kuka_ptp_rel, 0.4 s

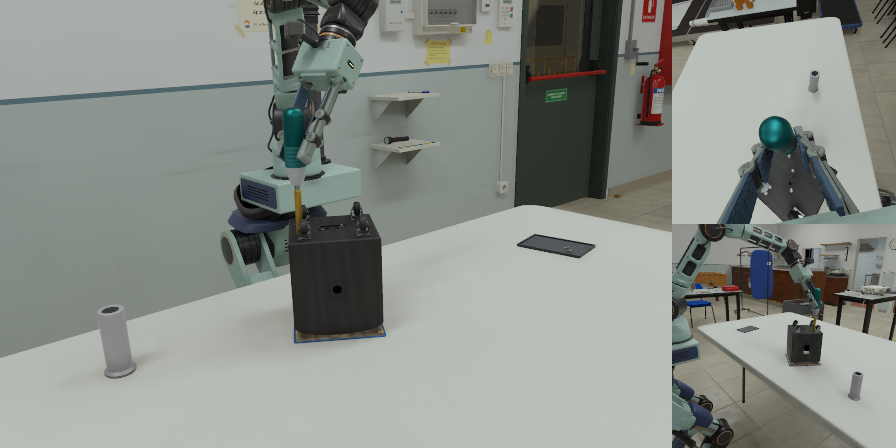R joints 37 27 25 80 133 -63 -103, 571 -331 1077, 15 -56 -82, -97 -26 0, 35. Torso joints 279. Base. Camera 1351 -810 1216, -79 55 -28, 59 81 -5

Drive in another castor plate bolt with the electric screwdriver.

GRIP(25.0)
